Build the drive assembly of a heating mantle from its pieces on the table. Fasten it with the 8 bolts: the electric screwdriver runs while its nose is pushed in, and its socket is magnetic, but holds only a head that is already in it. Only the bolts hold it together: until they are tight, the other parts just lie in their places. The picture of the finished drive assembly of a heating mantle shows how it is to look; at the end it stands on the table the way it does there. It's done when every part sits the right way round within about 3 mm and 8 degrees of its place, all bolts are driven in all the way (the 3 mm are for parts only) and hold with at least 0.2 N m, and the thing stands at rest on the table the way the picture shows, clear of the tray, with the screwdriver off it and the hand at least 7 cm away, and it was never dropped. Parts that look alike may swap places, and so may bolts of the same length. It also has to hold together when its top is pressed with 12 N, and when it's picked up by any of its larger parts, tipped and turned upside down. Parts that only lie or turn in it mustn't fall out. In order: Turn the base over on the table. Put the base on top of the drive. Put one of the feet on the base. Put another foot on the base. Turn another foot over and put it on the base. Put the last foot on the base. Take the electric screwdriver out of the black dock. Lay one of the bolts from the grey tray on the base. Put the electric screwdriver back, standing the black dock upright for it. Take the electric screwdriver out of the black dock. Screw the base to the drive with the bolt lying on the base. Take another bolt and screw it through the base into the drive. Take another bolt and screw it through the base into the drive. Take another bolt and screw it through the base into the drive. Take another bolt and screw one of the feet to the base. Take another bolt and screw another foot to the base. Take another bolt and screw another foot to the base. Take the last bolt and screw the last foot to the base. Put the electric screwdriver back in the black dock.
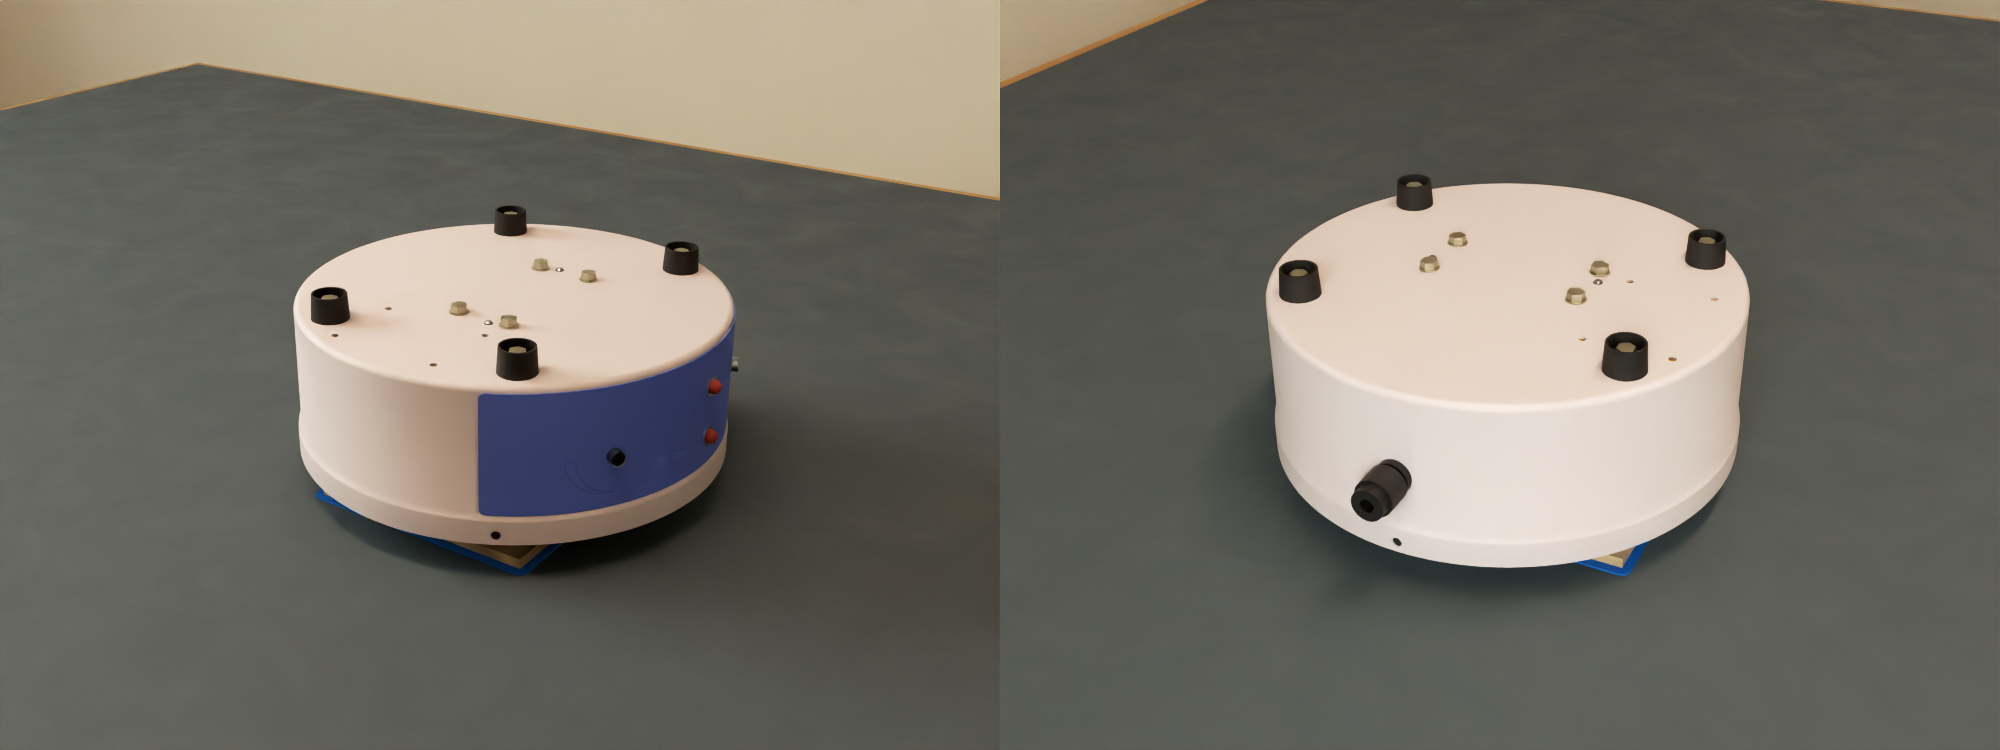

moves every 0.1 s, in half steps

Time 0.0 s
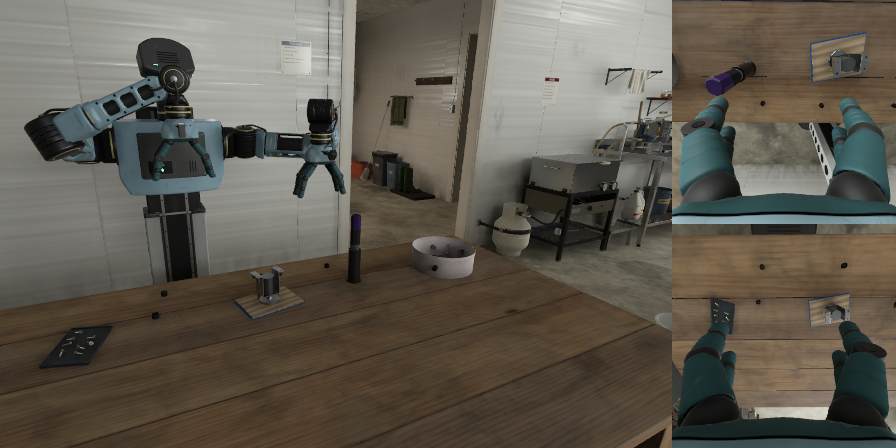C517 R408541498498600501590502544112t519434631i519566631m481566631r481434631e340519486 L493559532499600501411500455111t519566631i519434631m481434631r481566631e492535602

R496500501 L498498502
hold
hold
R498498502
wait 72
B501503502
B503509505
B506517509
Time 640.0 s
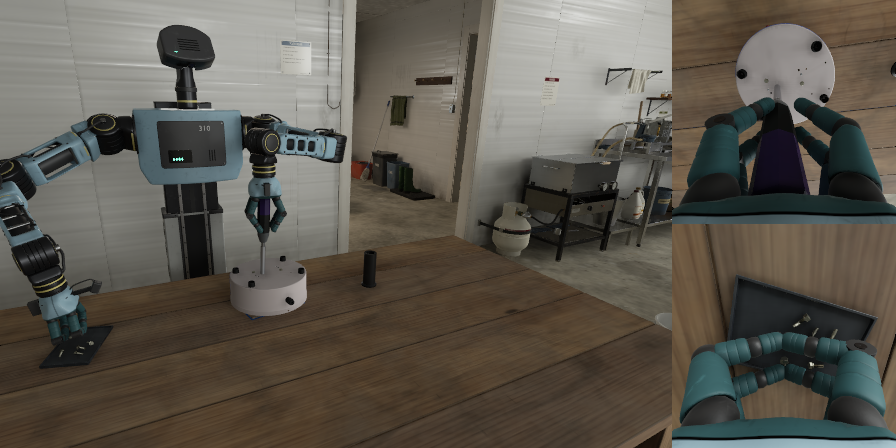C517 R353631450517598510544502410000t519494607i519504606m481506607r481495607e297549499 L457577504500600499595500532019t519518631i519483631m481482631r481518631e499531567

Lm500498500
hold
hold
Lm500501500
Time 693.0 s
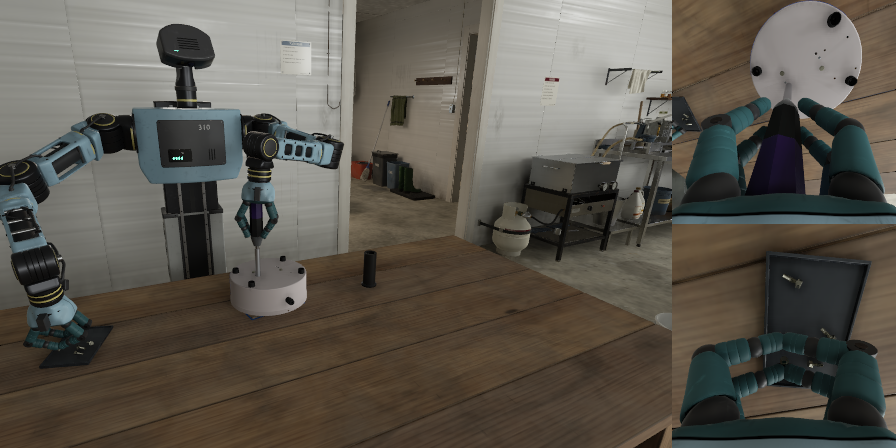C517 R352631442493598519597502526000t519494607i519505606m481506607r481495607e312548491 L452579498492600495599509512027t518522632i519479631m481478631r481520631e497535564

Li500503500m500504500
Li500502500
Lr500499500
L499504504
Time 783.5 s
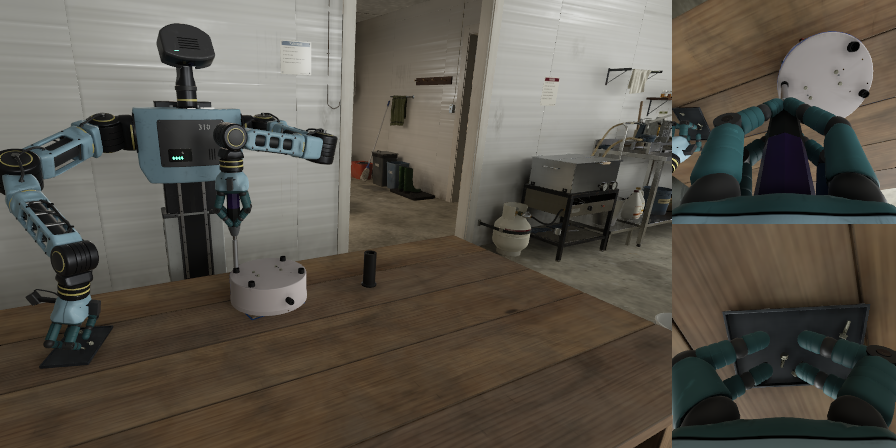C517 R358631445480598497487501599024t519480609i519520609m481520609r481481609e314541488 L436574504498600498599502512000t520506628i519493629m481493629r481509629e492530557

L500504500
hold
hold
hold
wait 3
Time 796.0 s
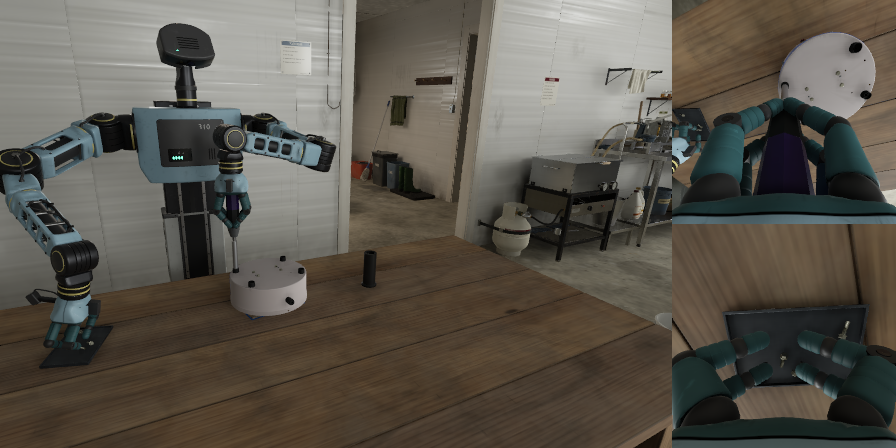C517 R358631445480598497487501599024t519480609i519520609m481520609r481481609e314541488 L436575505498600498599502512000t520506628i519493629m481493629r481509629e490536556

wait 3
Rt500504500i500497500m500497500r500503500 L499504504
R502502500498492500500t500502499i500497499m500497499r500503499 L499506504
R502506498498482500500t500504498i500494497m500494497r500506497
R503510496498476500500t500505497i500492496m500492496r500508496
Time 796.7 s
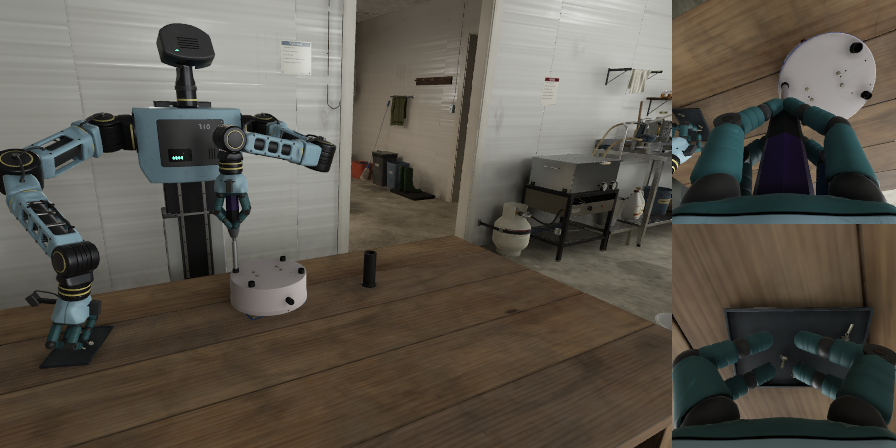C517 R358632444480598495481501598016t519483608i519516608m481516607r481485608e314541488 L435575505498600498599502512000t520506628i519493629m481493629r481509629e490536557

R501510496500476500500t500505497i500492496m500492496r500508496 L502504502
R500510498500484500500t500504498i500494497 L502506502
R502510500t500503499i500495498m500496498r500504498
Rt500503500m500497500r500503500
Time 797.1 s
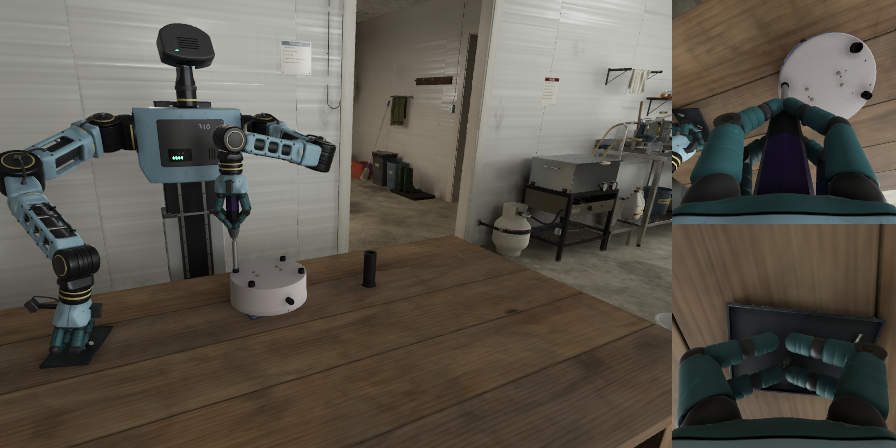C517 R358634444481598493472501596004t519489606i519508604m481509604r481491604e314542488 L436575505498600498599502512000t520506628i519493629m481493629r481509629e490536557

Ri500498500
R500500500t500498504i500505505m500505505r500495505 L502506502
Rt500501503i500500505m500500504r500500504
R500500502500498500500t500503502i500499504m500498503r500502503
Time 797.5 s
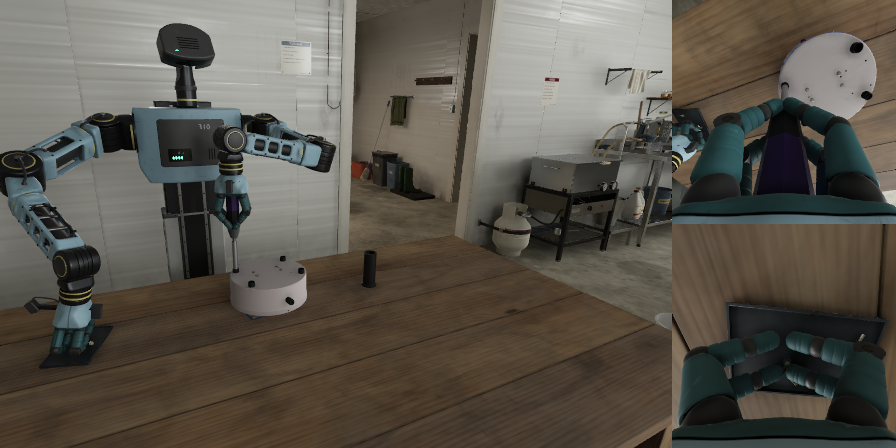C517 R358635444481598493472501596005t519489609i519510607m481509607r481491607e315542488 L436576505498600498599502512000t520506628i519493629m481493629r481509629e490536557

Rm500497502r500503502
Rt500505501i500496501m500497502r500503502 L500506502
Rt500499500i500499500m500501501r500499501
R500500502t500501499i500497498m500499499r500501499 L500506502
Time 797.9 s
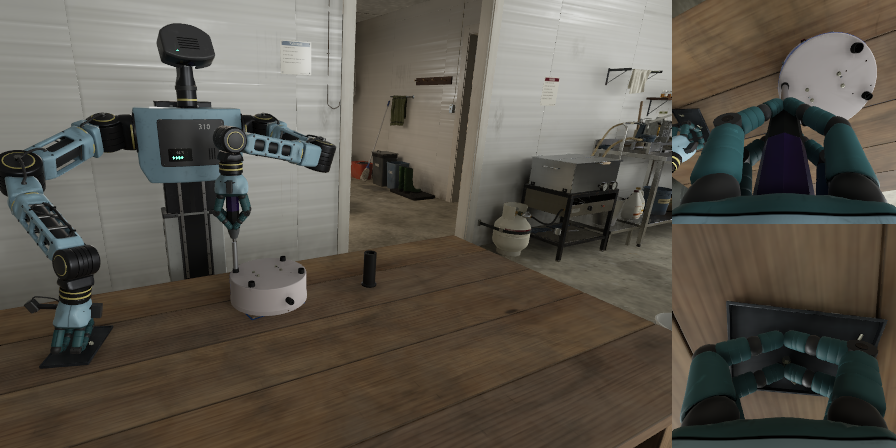C517 R358634444481598493471501596000t519492609i519507610m481507608r481493608e315542488 L436576505498600498599502512000t520506628i519493629m481493629r481509629e490536557

Rt500501497i500497496m500498498r500502498
Rt500503498i500496497m500497498r500503498 L502506502
Rm500497499r500503499
hold
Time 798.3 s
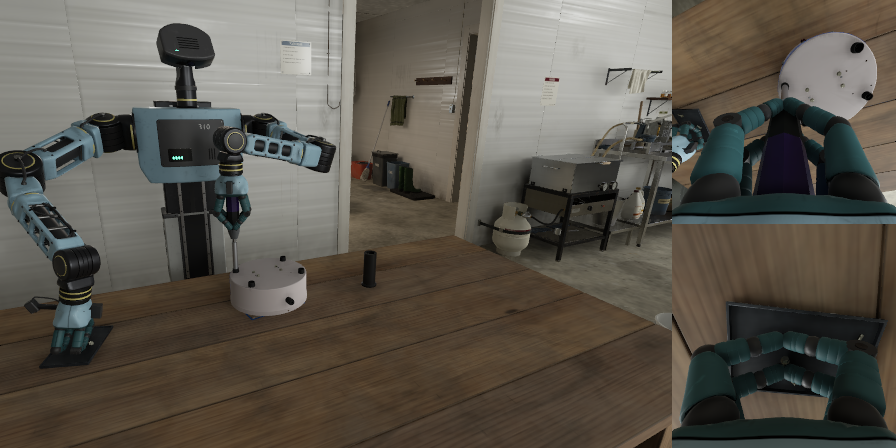C517 R358634444481598493471501596000t519493608i519506608m481506607r481494607e315542488 L436576505498600498599502512000t520506628i519493629m481493629r481509629e490536557

hold
L500506502
Re494528511
hold
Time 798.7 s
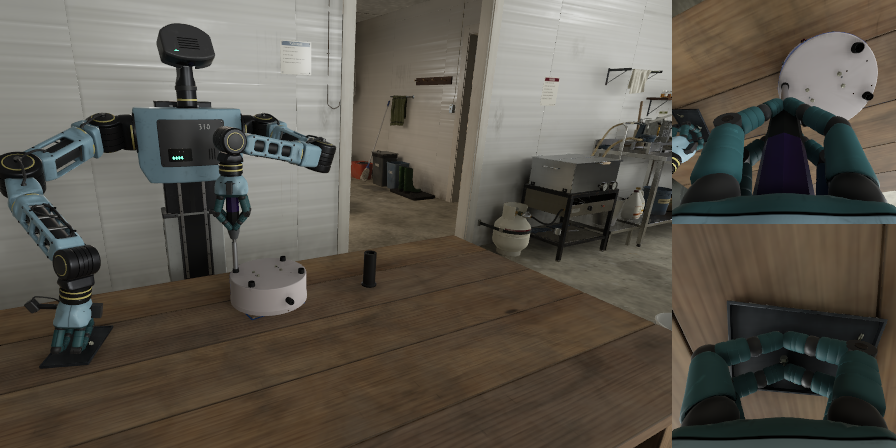C517 R358634444481598493471501596000t519493608i519506608m481505607r481494608e314543488 L435576505498600498599502512000t520506628i519493629m481493629r481509629e490536557

L502506502
hold
Ri500496497m500497498r500503498
Rt500503499r500504498
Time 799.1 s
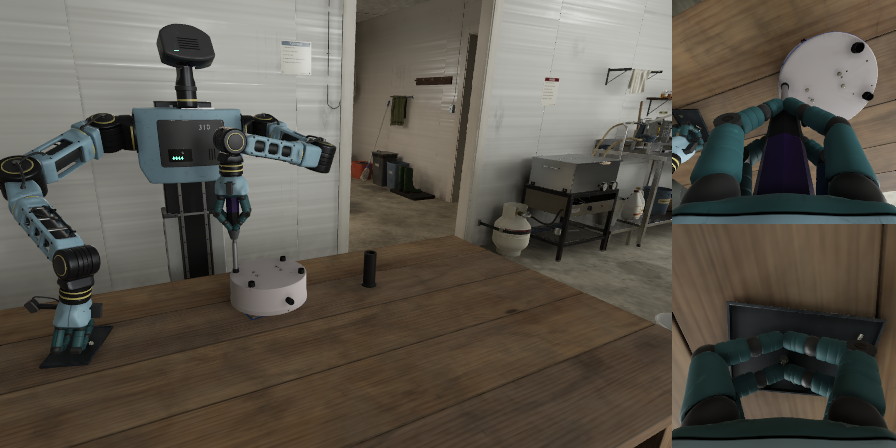C517 R358634444481598493471501596000t519493608i519505608m481505607r481494608e313545489 L436577505498600498599502512000t520506628i519493629m481493629r481509629e490537557

Rt500503498i500495496m500496497r500504497
Rm500495497r500505497 L500506502
Rt500503497i500494495r500506496 Lt498490495
R500500502t500504497m500494496
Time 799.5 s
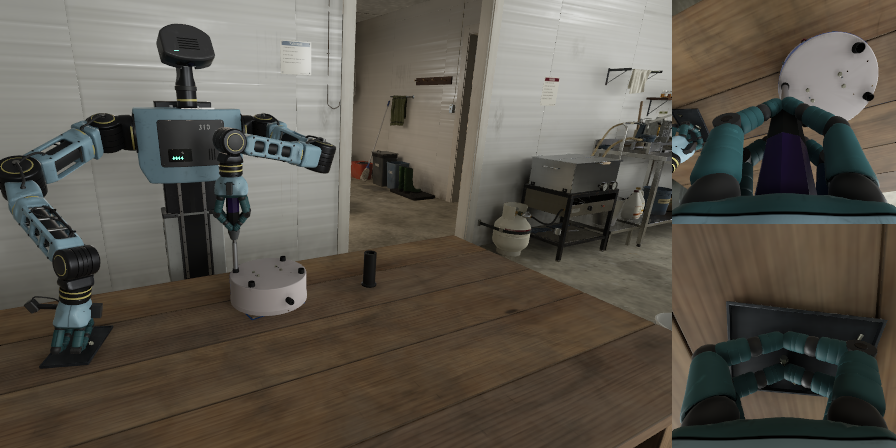C517 R358634444481598493471501596000t519494608i519505608m481505607r481494608e313545489 L435577505498600498599502513000t521505628i519492629m481495628r481509629e490537557

Ri500493495r500507495 L502506502i500522488m500519489
Rt500504497m500493495 Lt498489494
R500494502t500505497i500492495r500508495
R500484502i500492494m500492494r500508494
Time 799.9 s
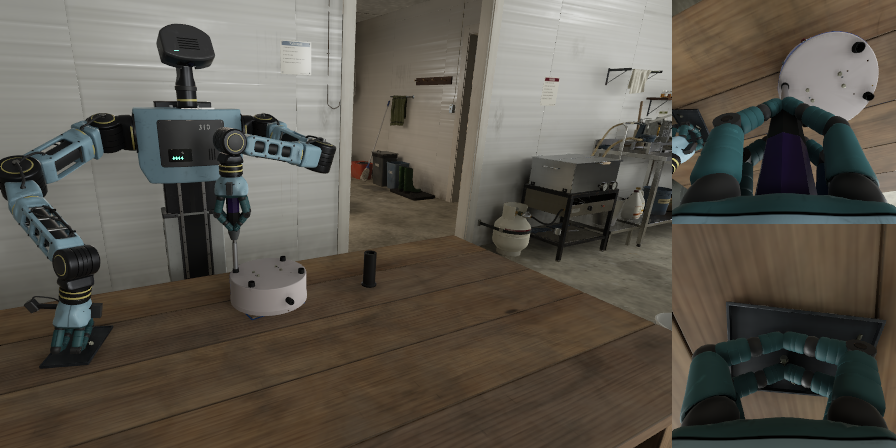C517 R358634444481598493471501596000t519494608i519505608m481505607r481494608e313545489 L435577505498600498599502512000t521505628i519492629m481495628r481509629e490537557

R500478502t500505496i500491493m500491493r500509493
R500476502t500506496 L502506502
R500484502t500506495i500490492m500490492r500510492
Rr500510491
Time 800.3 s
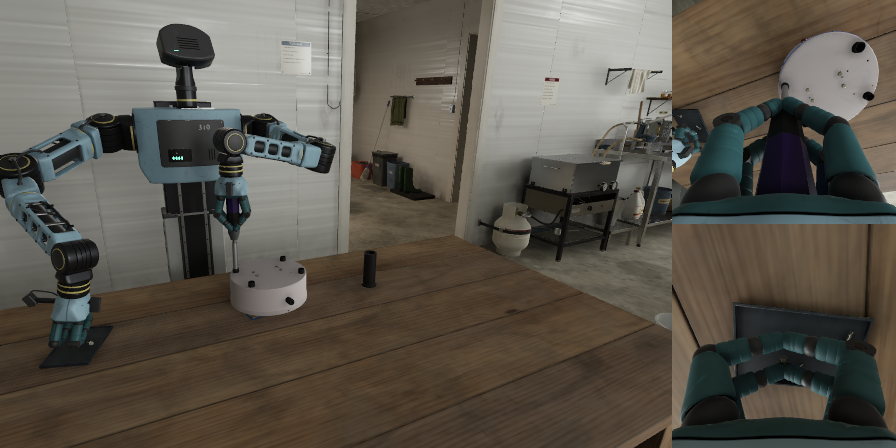C517 R358631444481598493471501596000t519494607i519505608m481505608r481495608e312544489 L435577505498600498599502512000t521505628i519492629m481495628r481509629e490537557

Rt500507495i500489491m500489491r500511491
hold
hold
hold
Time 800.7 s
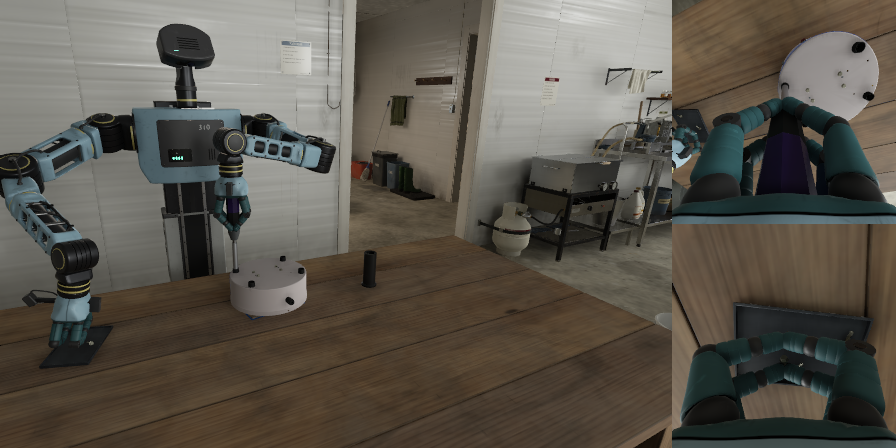C517 R358631444481598493471501596000t519494607i519505608m481505608r481495608e312544489 L435577505498600498599502512000t521505628i519492629m481495628r481509629e490537557

hold
hold
hold
hold
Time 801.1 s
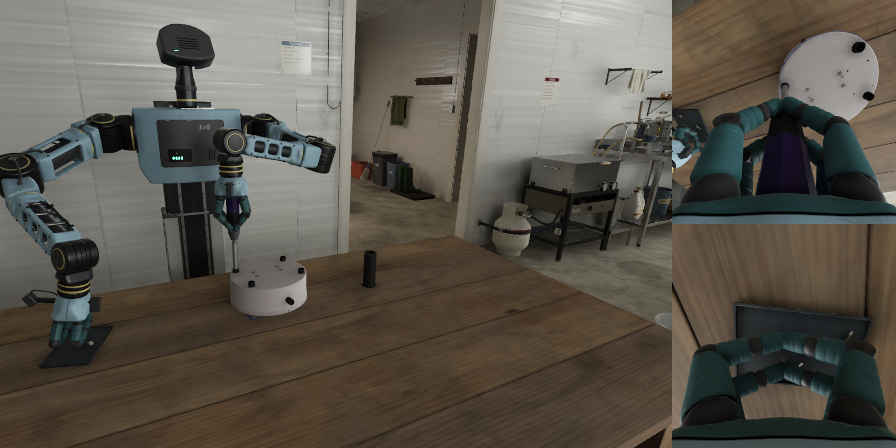C517 R358631444481598493471501596000t519494607i519505608m481505608r481495608e312544489 L435577505498600498599502512000t521505628i519492629m481495628r481509629e490537557

hold
hold
hold
hold
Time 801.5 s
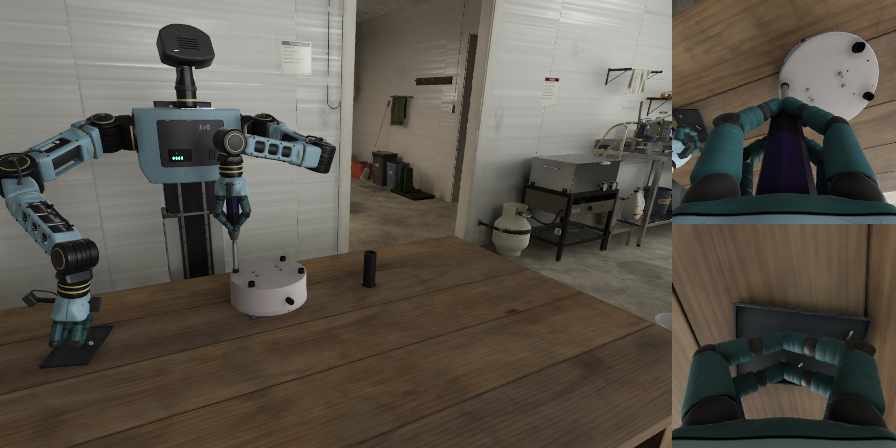C517 R358631444481598493471501596000t519494607i519505608m481505608r481495608e312544489 L435577505498600498599502512000t521505628i519492629m481495628r481509629e490537557

hold
hold
hold
hold
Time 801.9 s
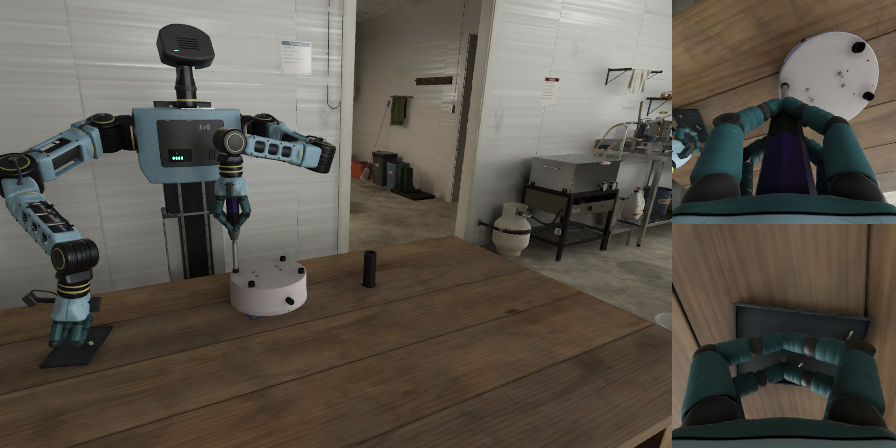C517 R358631444481598493471501596000t519494607i519505608m481505608r481495608e312544489 L435577505498600498599502512000t521505628i519492629m481495628r481509629e490537557

hold
hold
hold
hold
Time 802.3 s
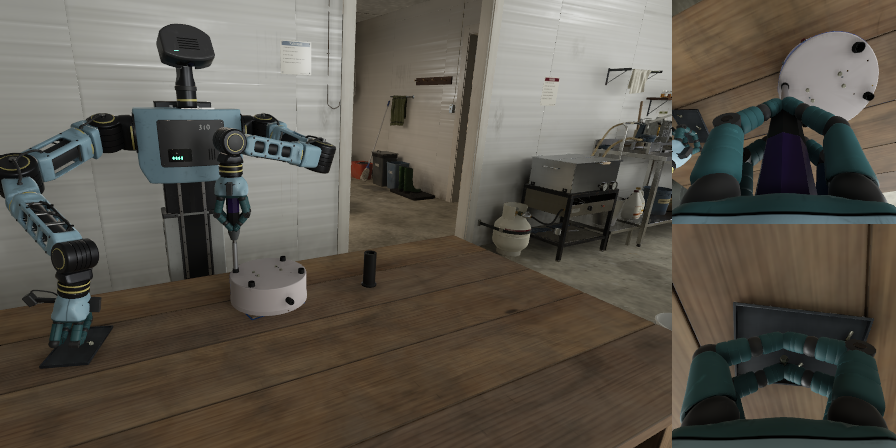C517 R358631444481598493471501596000t519494607i519505608m481505608r481495608e312544489 L435577505498600498599502512000t521505628i519492629m481495628r481509629e490537557

hold
hold
hold
hold
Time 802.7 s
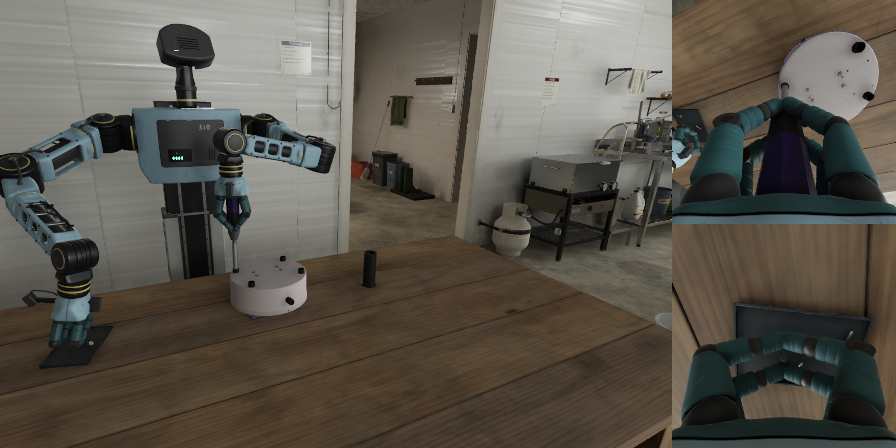C517 R358631444481598493471501596000t519494607i519505608m481505608r481495608e312544489 L435577505498600498599502512000t521505628i519492629m481495628r481509629e490537557

hold
hold
L502508502t498491495i500520489m500517490r500479489
Lt498499499i500510496m500506496r500489495
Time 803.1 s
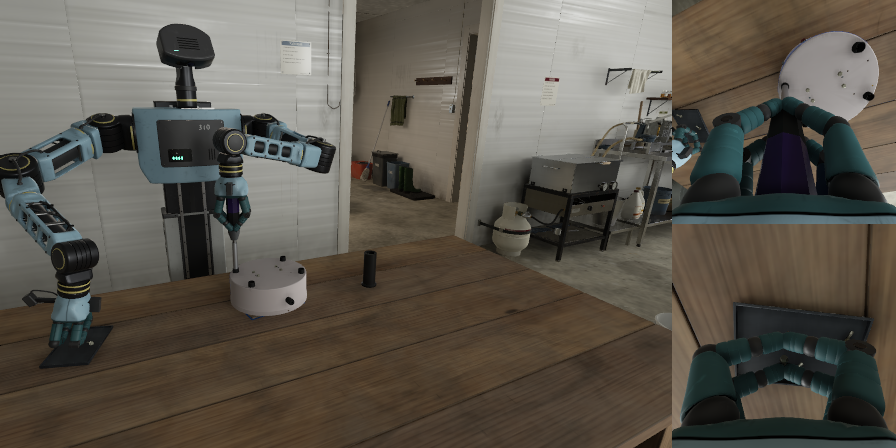C517 R358631444481598493471501596000t519494607i519505608m481505608r481495608e312544489 L435577505498600498599502512000t521505628i519492629m481495628r481509629e490537557

Lt498509502i500496501m500493501r500503500
Lt498513503i500490502m500487503r500509502
Lt498514503i500488502m500486503r500511502
Lt499514503i500487503m500484503r500511502
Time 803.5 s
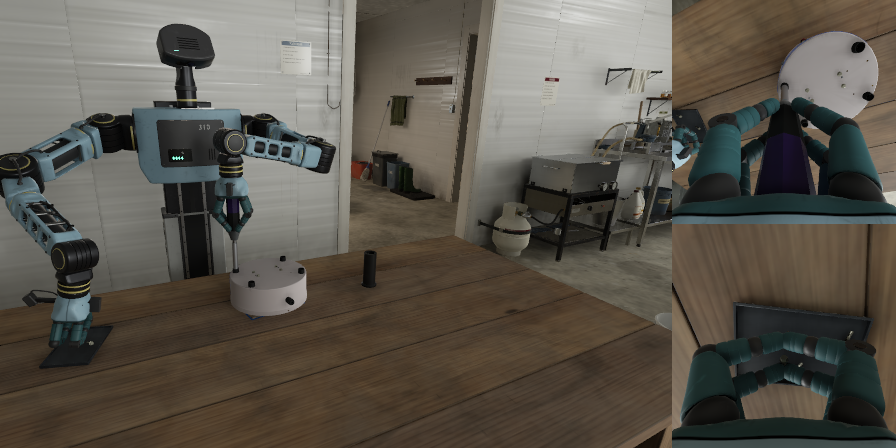C517 R358631444481598493471501596000t519494607i519505608m481505608r481495608e312544489 L436577504498600498599502512016t519518631i519485630m481487630r481516631e490537557

Lt499509501i500488502m500485502
Lt499501500i500496501m500494501r500502500
Lt500497500i500501500m500501500r500499500
Li500503500m500504500
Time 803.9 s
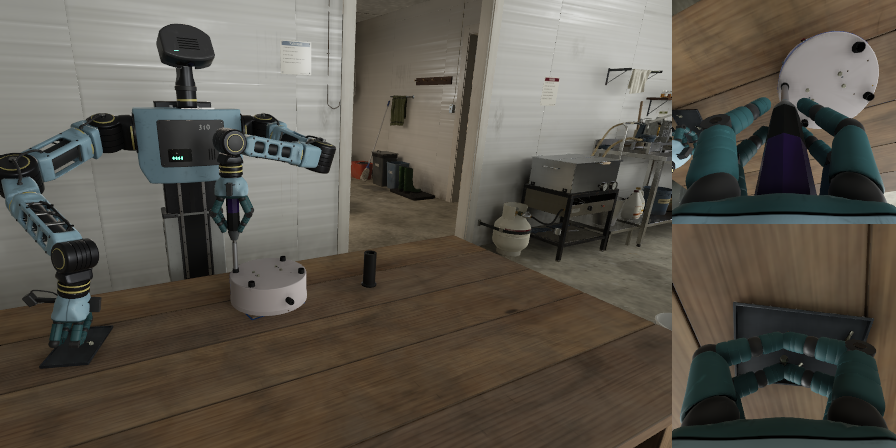C517 R358631444481598493471501596000t519494607i519505608m481505608r481495608e312544489 L436577504498600498599502512025t518520631i519479631m481478631r481520631e490537557

hold
Lr500499500
L499504504
L499500504
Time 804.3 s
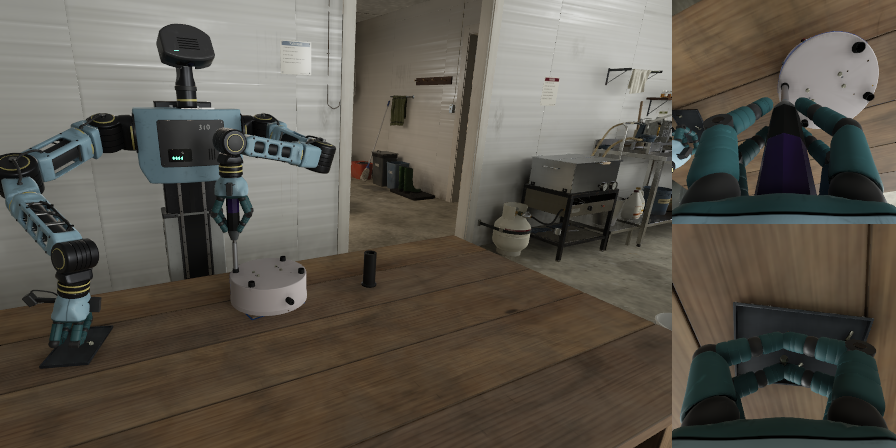C517 R358631444481598493471501596000t519494607i519505608m481505608r481495608e312544489 L436577505498600498599502512022t519519631i519481631m481481631r481519631e490537557

L499494504t500499500i500501500m500501500r500499500
L500492502
L500492502500496500500
L502494502500484498500
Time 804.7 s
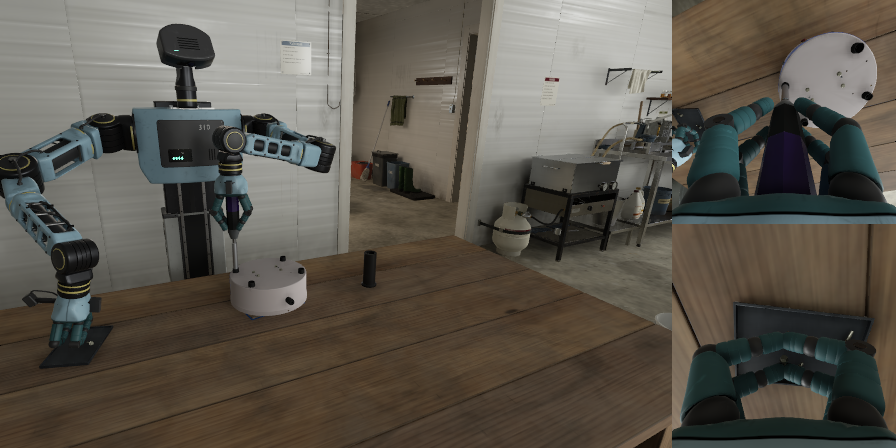C517 R358631444481598493471501596000t519494607i519505608m481505608r481495608e312544489 L435576505498600498599502514020t519518631i519482631m481482631r481518631e490536556

L501496504500474498500
L501498504500470498500
L499500504500474498500
R500498502
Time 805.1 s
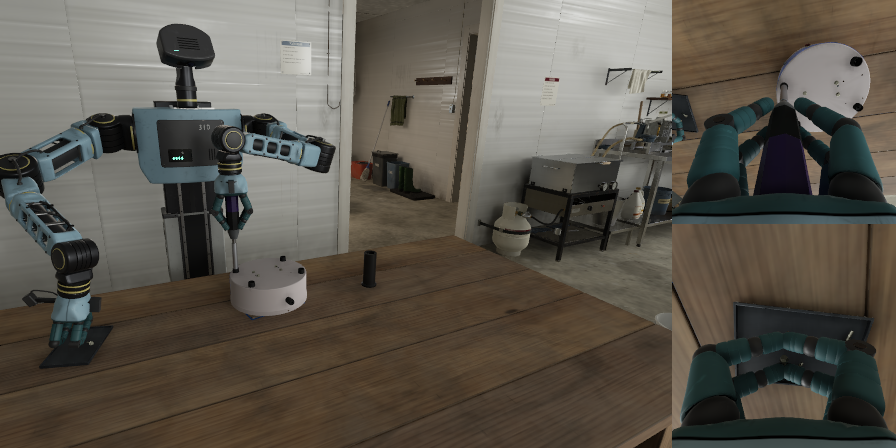C517 R358631444481598493471501596000t519494607i519505608m481505608r481495608e312544489 L435576505500600498596501528020t519518631i519482631m481482631r481518631e490536556

L502502502500494500500
L502502502
hold
hold
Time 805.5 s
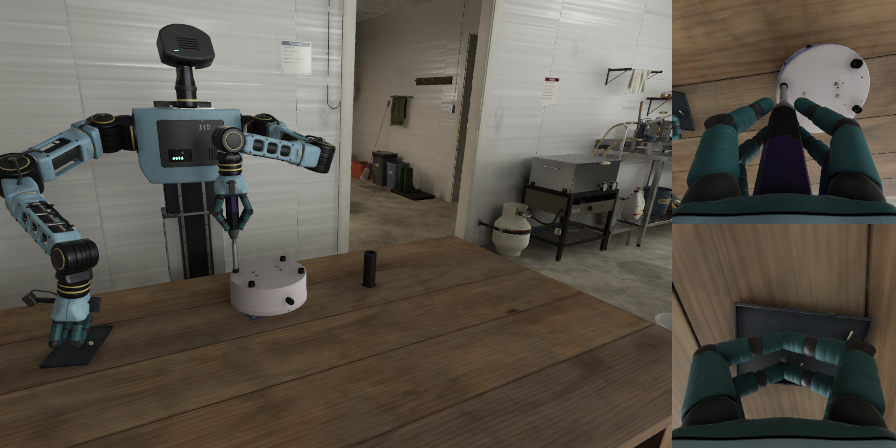C517 R358630444481598493471501596000t519494607i519505608m481505608r481495608e312544489 L435576505500600499595501531020t519518631i519482631m481482631r481518631e490537556

hold
hold
hold
hold
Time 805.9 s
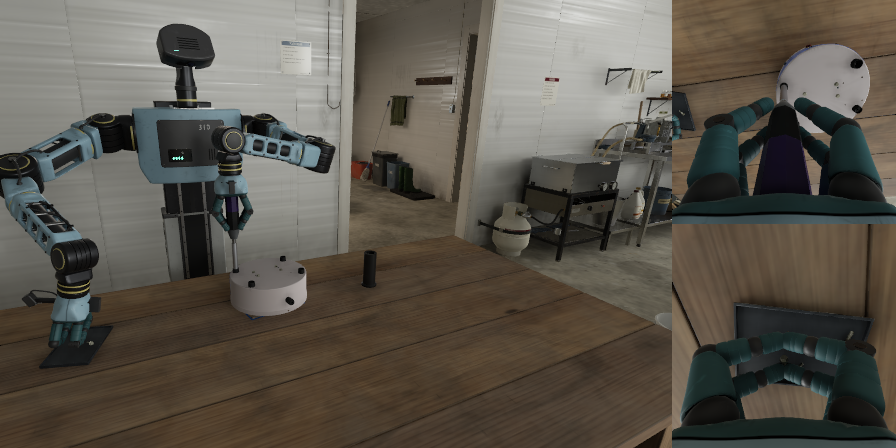C517 R358631444481598493471501596000t519494607i519505608m481505608r481495608e312544489 L435576505500600499595501531020t519518631i519482631m481482631r481518631e490537556

hold
hold
hold
hold
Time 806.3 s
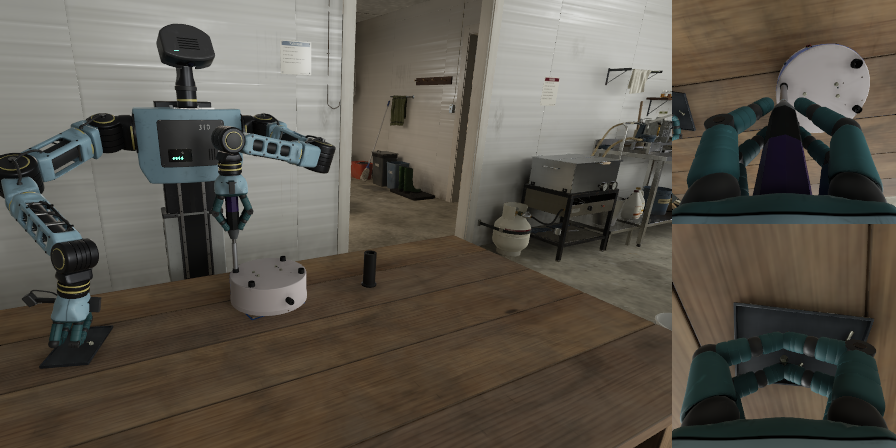C517 R358631444481598493471501596000t519494607i519505608m481505608r481495608e312544489 L435576505500600499595501531020t519518631i519482631m481482631r481518631e490537556

hold
hold
hold
hold
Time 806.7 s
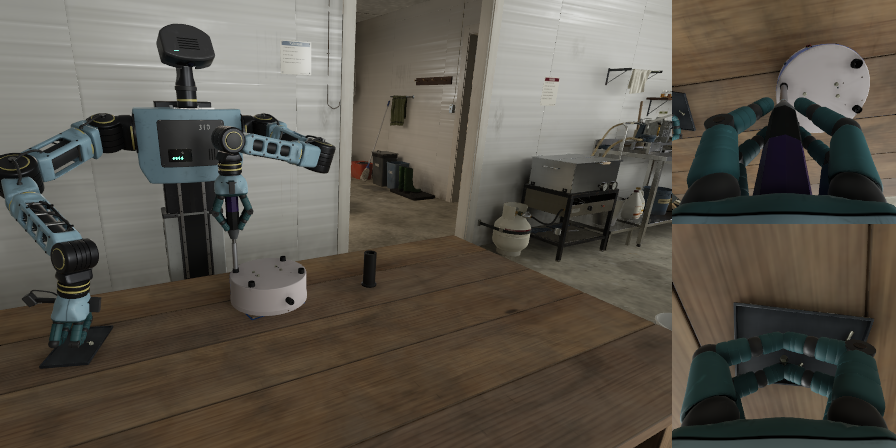C517 R358631444481598493471501596000t519494607i519505608m481505608r481495608e312544489 L435576505500600499595501531020t519518631i519482631m481482631r481518631e490537556

hold
hold
hold
hold
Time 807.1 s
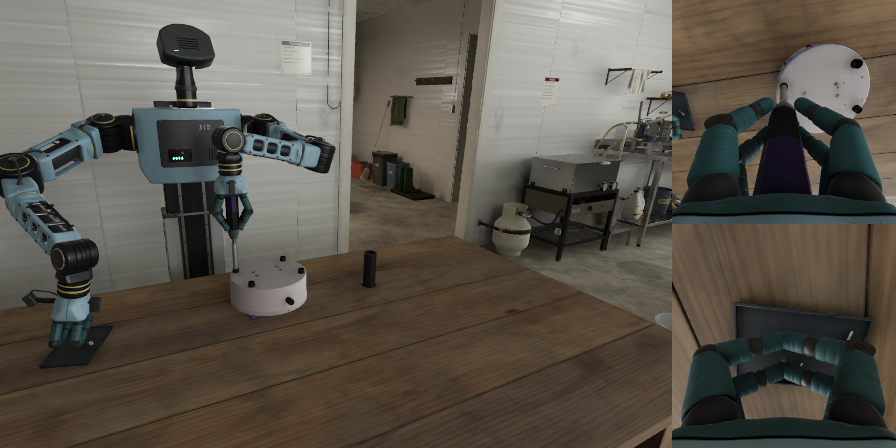C517 R358631444481598493471501596000t519494607i519505608m481505608r481495608e312544489 L435576505500600499595501531020t519518631i519482631m481482631r481518631e490537556

Lt500499500i500501500m500501500
Lt500495498i500508497m500508497r500492497
Lt500489496i500517494m500517494r500483494
Lt500484493i500524489m500524489r500476489
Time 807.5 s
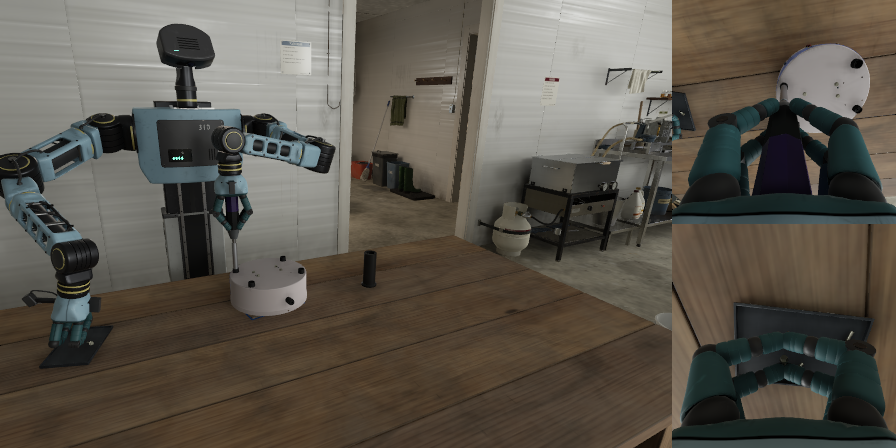C517 R358631444481598493471501596000t519494607i519505608m481505608r481495608e312544489 L435576505500600499595501531009t519513630i519488629m481486630r481514630e490537556

Lt500490496i500516493m500517492r500482492
Lt500490496i500519490m500521489r500476488
Lt500492496m500521489
hold
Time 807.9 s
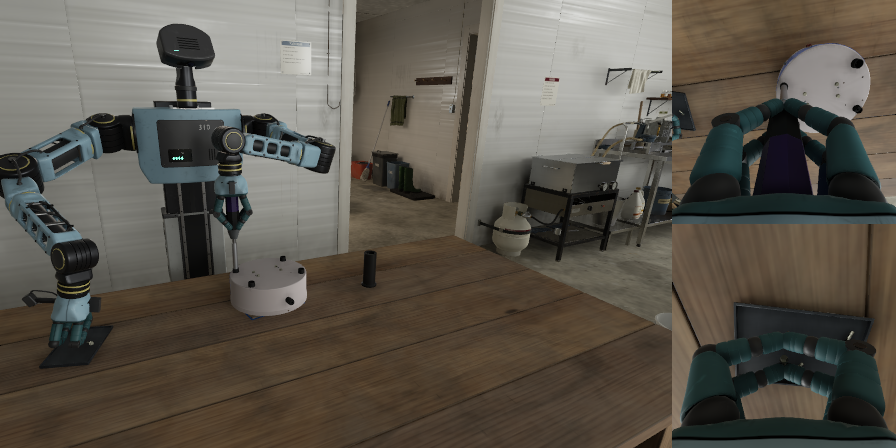C517 R358631444481598493471501596000t519494607i519505608m481505608r481495608e312544489 L435576505500600498595501531000t519508628i519492628m481489629r481513630e490537556

Lt499490495i500520489m500522488r500476487
hold
hold
hold
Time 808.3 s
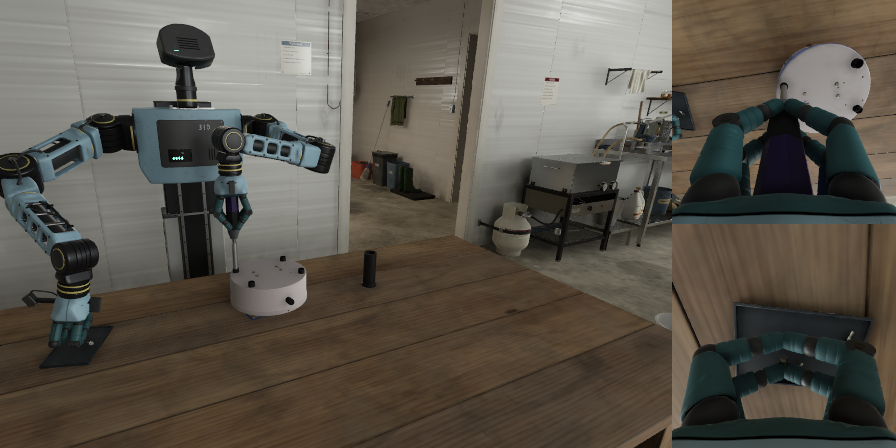C517 R358631444481598493471501596000t519494607i519505608m481505608r481495608e312544489 L435576505500600498595501531000t519507628i519492628m481490629r481513630e490537556

hold
hold
hold
hold
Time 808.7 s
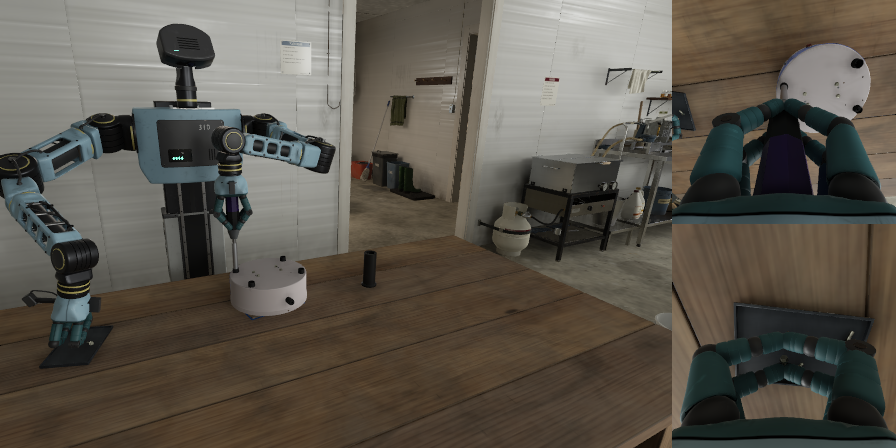C517 R358631444481598493471501596000t519494607i519505608m481505608r481495608e312544489 L435576505500600498595501531000t519507628i519492628m481490629r481513630e490537556

hold
hold
hold
hold
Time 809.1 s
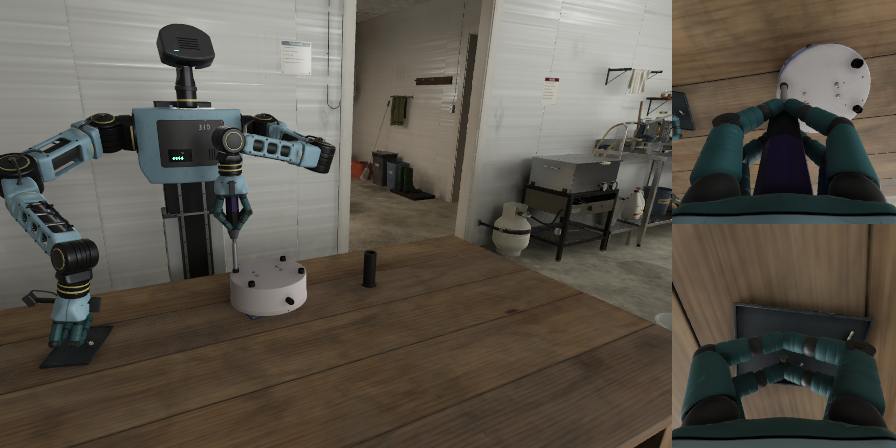C517 R358631444481598493471501596000t519494607i519505608m481505608r481495608e312544489 L435576505500600498595501531000t519507628i519492628m481490629r481513630e490537556

hold
hold
hold
hold
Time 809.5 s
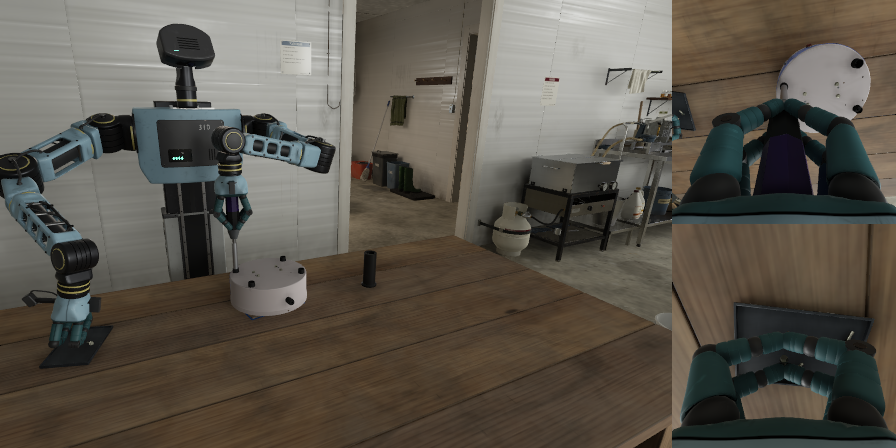C517 R358631444481598493471501596000t519494607i519505608m481505608r481495608e312544489 L435576505500600498595501531000t519507628i519492628m481490629r481513630e490537556

hold
hold
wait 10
R507492505500494500500 L501490504e500488498
R518484512504480499500 L501472504e505470497
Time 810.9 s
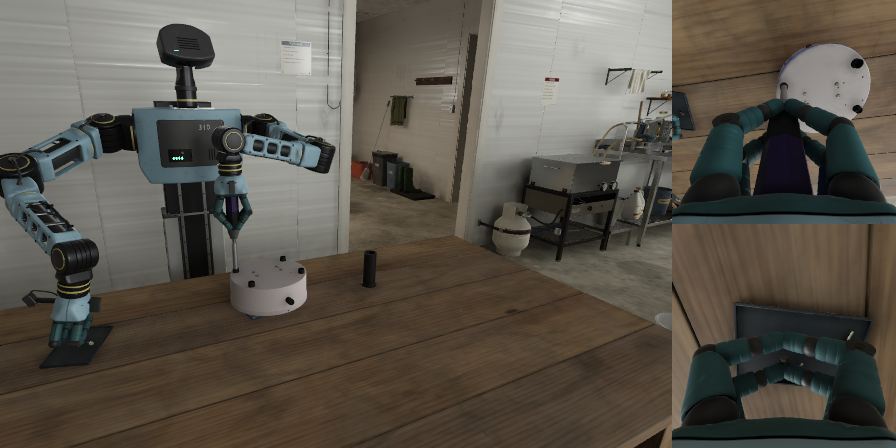C517 R358630444481598493470501596000t519494607i519505608m481505608r481495608e312544489 L435576505500600498595501531000t519507628i519492628m481490629r481513630e490536556

R534470523509462498500 L515458507500498500500e512458502
R552456537513440496500 L534452515500496500500e525450519
R567448544515424497500 L557458521500494500500r500476488e537454538
R578444548515416495500 L574468527500492502500
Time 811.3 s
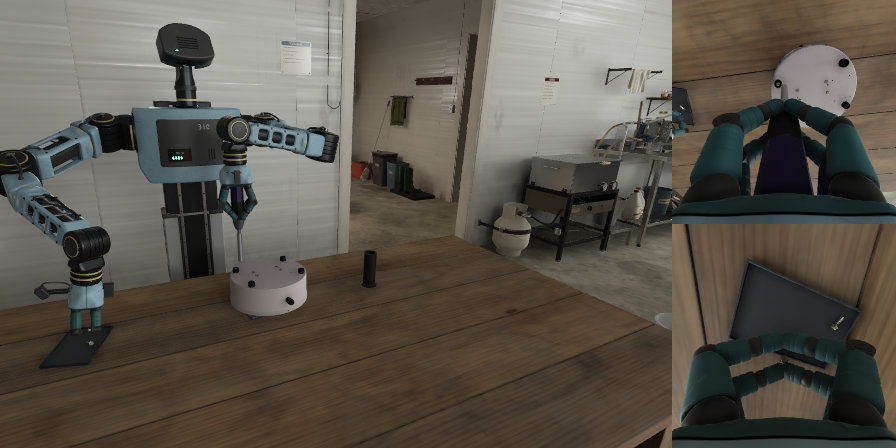C517 R364625448484599494447497585000t519494607i519505608m481505608r481495608e312541488 L439570506500600498595501532000t519507627i519493628m481490629r481512630e494528559

R584448549515412495500 L584478531500490502500
R586446551516410493500 L588480531500490500500
R584452551516410493500 L588482531500490500500t499490496
R578460548514410492500 L586484531502490500500
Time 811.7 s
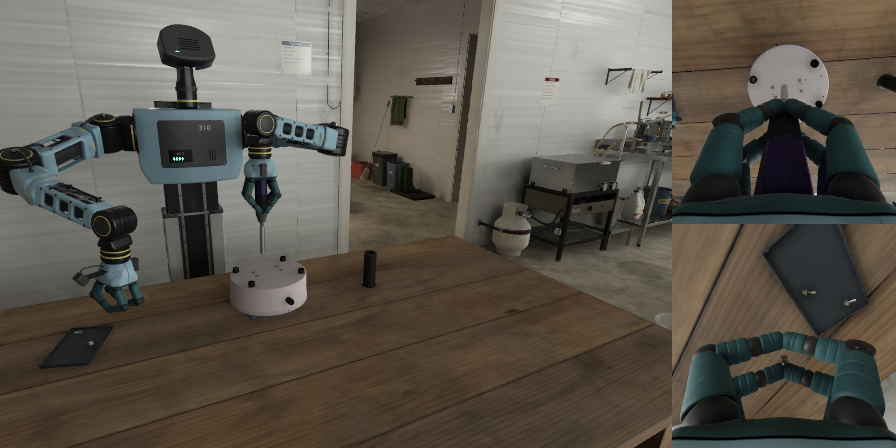C517 R379616457490599496411493545000t519494607i519505608m481505608r481495608e317539486 L453566511499600498593502538000t519507627i519493628m481490629r481511630e502526571

R573466543512410490500 L584484531502490500500m500522489
R570472540512410490500 L579486532500490500500t499489495
R568476540510408490500 L568486528500490500500m500522488r500476487
R568478540508408489500e542490492 L549488522i500520489
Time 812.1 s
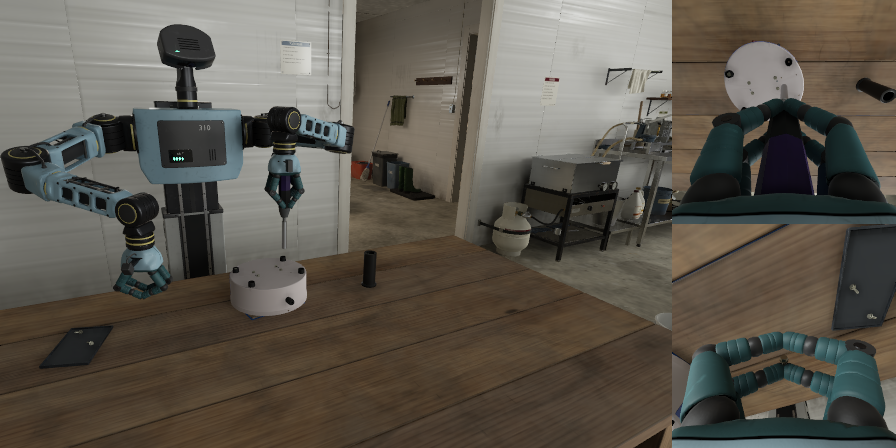C517 R391610465496600500401496490000t519494607i519505608m481505608r481495608e323538484 L468564516498600498590502543000t519507628i519493628m481491629r481511630e506526582

R568480540507408487500 L530492512500496498500
R568480538507410487500 Lm500522488
R568482538505410487500 L502496502
R570484540503410486500
